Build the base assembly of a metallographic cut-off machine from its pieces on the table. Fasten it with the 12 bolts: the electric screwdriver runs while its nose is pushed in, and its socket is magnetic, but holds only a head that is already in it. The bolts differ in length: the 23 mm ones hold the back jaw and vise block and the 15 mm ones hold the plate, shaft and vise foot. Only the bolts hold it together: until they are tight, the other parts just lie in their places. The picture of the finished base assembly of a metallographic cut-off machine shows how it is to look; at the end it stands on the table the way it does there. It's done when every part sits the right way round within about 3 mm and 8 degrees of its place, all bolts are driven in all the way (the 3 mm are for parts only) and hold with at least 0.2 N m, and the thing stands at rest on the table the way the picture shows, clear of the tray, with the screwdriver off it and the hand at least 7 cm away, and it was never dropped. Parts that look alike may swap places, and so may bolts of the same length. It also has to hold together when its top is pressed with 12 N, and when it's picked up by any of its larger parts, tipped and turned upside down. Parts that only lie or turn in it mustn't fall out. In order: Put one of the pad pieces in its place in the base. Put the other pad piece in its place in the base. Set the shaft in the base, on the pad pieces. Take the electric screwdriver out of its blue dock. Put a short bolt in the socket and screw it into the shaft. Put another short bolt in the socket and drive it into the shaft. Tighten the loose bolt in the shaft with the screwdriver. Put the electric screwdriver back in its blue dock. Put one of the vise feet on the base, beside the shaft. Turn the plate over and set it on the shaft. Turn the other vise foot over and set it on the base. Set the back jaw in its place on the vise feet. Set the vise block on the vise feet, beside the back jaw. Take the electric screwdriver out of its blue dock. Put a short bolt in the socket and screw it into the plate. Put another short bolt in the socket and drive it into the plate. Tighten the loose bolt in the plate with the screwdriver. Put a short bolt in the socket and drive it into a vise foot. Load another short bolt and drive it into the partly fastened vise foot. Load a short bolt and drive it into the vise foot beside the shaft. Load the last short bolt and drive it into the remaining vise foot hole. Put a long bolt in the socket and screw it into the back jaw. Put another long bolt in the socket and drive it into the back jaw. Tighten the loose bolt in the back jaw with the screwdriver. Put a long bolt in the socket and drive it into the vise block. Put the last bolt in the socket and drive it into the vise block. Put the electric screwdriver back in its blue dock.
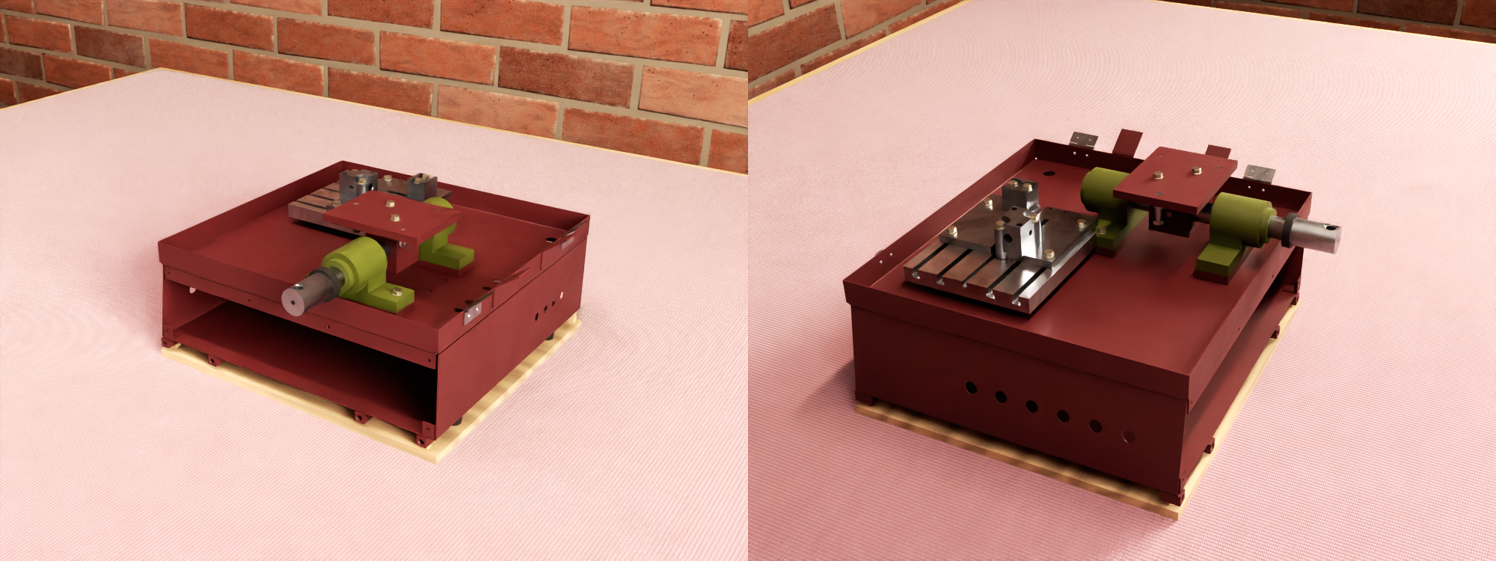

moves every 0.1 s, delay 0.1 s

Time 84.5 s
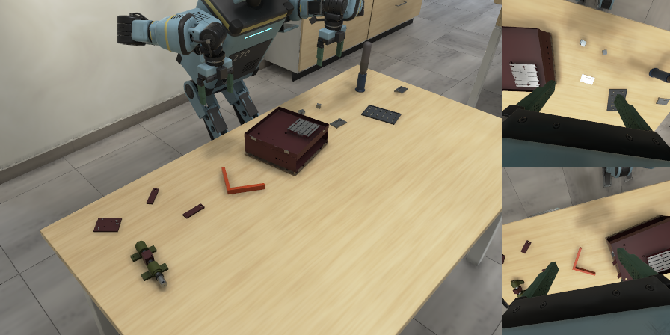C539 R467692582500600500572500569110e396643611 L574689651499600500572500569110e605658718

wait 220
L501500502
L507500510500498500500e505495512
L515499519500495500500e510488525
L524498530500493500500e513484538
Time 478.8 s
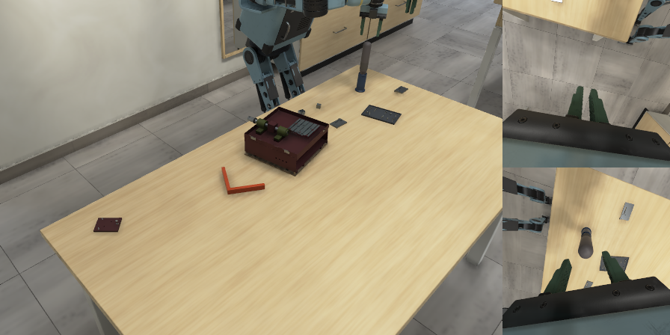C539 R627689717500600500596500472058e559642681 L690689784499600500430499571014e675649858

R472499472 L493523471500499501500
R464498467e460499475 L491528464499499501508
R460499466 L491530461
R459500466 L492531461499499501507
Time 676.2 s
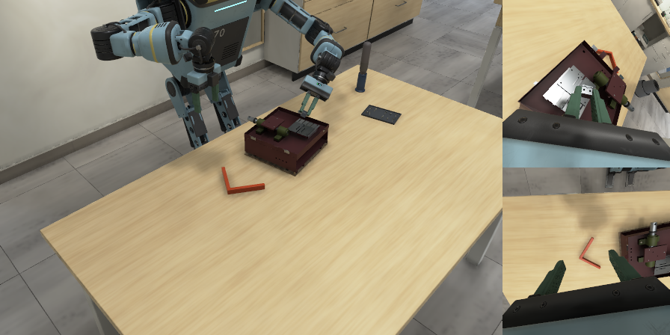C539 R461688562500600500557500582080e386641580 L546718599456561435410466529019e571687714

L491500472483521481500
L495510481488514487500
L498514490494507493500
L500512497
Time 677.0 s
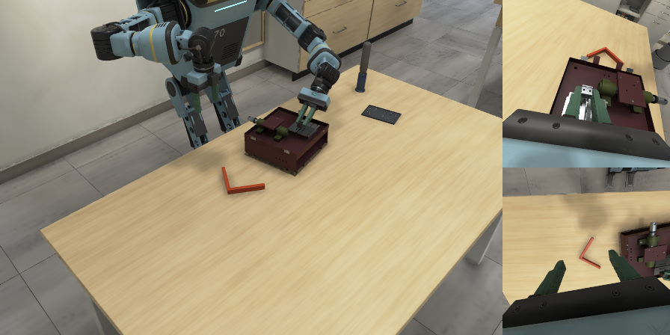C539 R461688562500600500557500582080e386641580 L542723587453558434418498557019e562688701

hold
hold
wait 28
L501502501499500500500
L501505501499500499500
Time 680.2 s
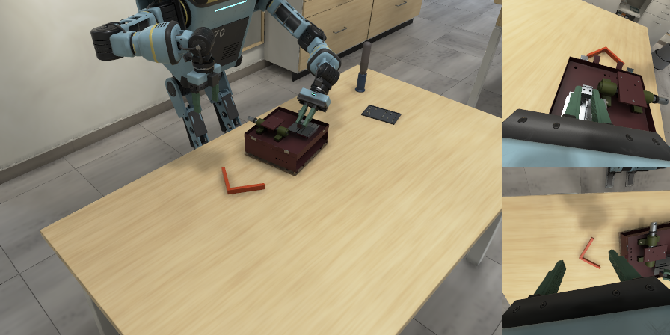C539 R461688562500600500557500582080e386641580 L542723587453558434418498557019e562688701

L501508501
L500508500
L500507500
L501505500
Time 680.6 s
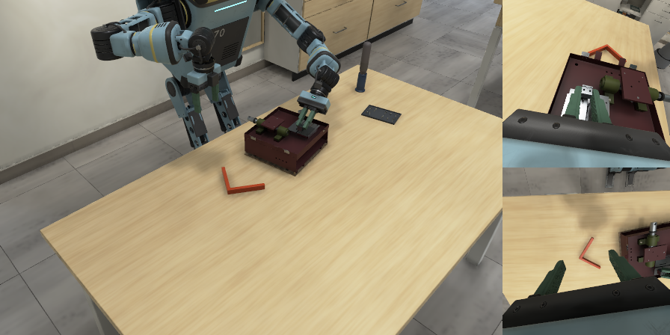C539 R461688562500600500557500582080e386641580 L542726588453558434418499557019e561689701

L501504500
L500503500
L500502500
L500502500
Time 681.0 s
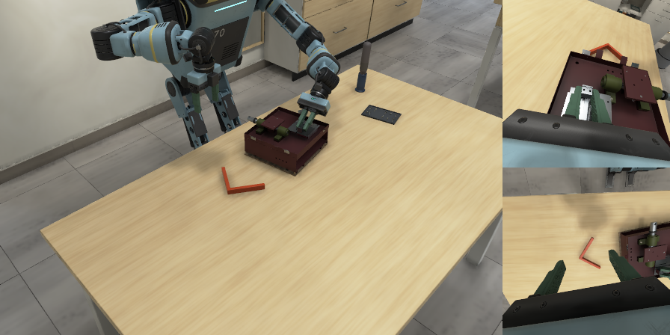C539 R461688562500600500557500582080e386641580 L543728588453558434418499557019e561690701

L500502500
L500502500
hold
L500501500
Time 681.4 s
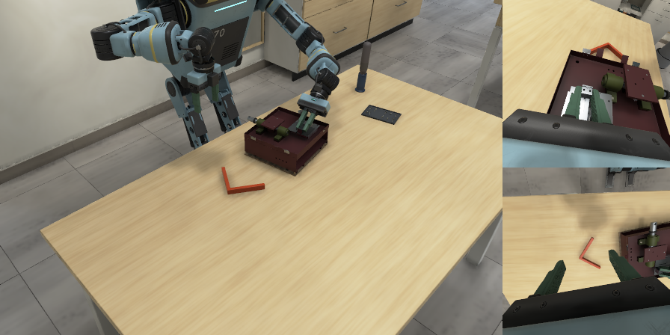C539 R461688562500600500557500582080e386641580 L543729588453558434418499557019e560690701

hold
hold
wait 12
L500500500500500500515
L500500500500500500505
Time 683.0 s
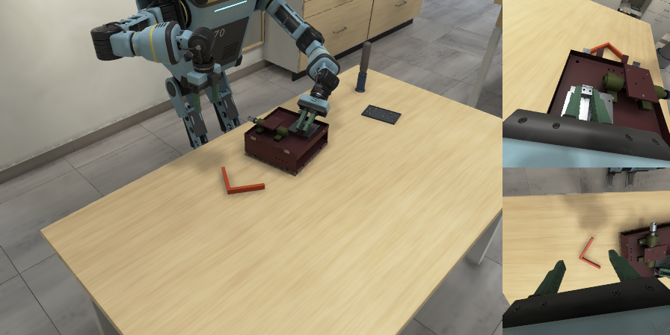C539 R461688562500600500557500582080e386641580 L543729588453558434418499557019e560690701

hold
hold
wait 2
L501498502
L504494505
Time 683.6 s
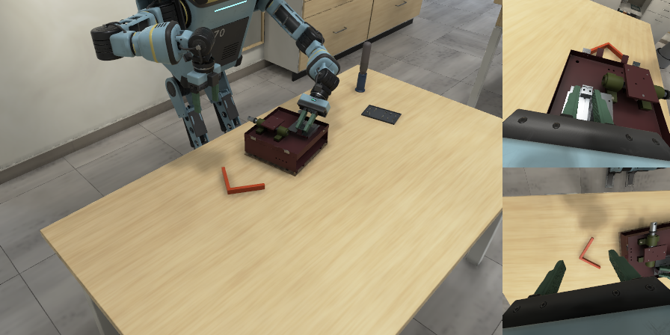C539 R461688562500600500557500582080e386641580 L543729588453558434418499557024e560690701

L508490510500500500505
L511488514
L510489514500500500505
L507491510
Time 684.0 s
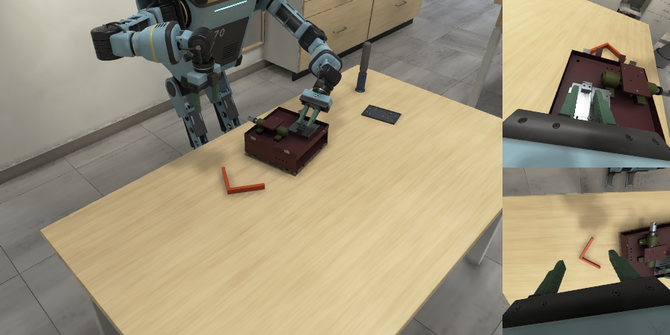C539 R461688562500600500557500582080e386641580 L546725592453558434418499557029e564689705

L504494505
L502497502
hold
hold
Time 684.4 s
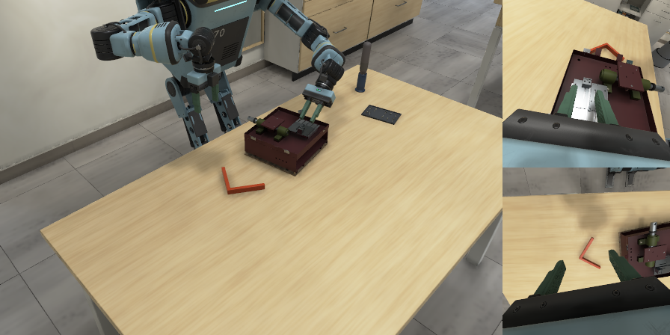C539 R461688562500600500557500582080e386641580 L548722595453558434418499557034e567689708

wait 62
L500496501500500500504
L501485504502499500500
L503480514507496500508
L506487533517490500500
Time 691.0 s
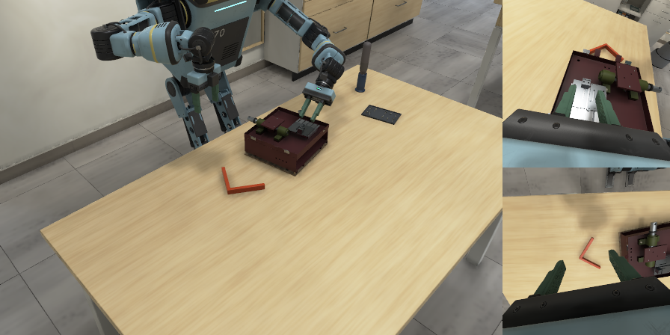C539 R461688562500600500557500582080e386641580 L548720595453559434418498557038e568687709

L508498550525484500508
L509502557528480499500
L509504560529479498508
L509504558527478497500
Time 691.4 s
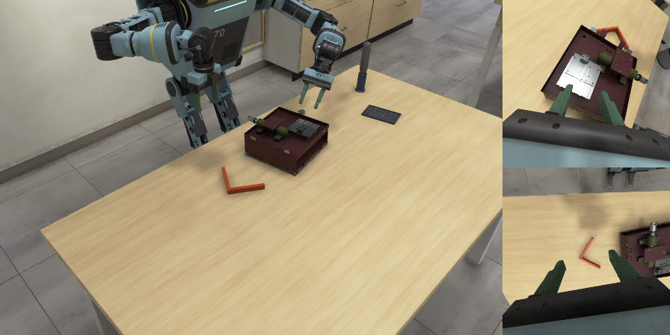C539 R461688562500600500557500582080e386641580 L551717614467578447408484535050e577678720

L509503551523480496503
L508501540517484496500
L506500526511490497500
L503501512506496498500
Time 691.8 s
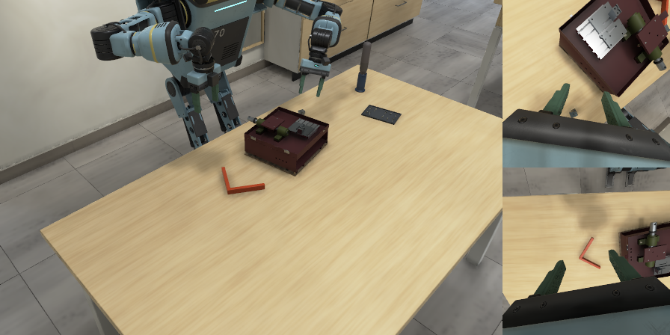C539 R461688562500600500557500582080e386641580 L555718636483594469401483501061e582671728

hold
L500500500
hold
hold
